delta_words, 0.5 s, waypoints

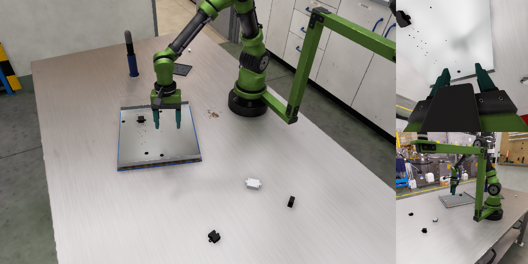R -101 652 758, 0 99 -12, 100 0 2, 61. Camera 752, 0 67 74, 100 0 0

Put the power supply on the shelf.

R right 160 down 1 near 123 tipaway 7 cw 9 tipright 1
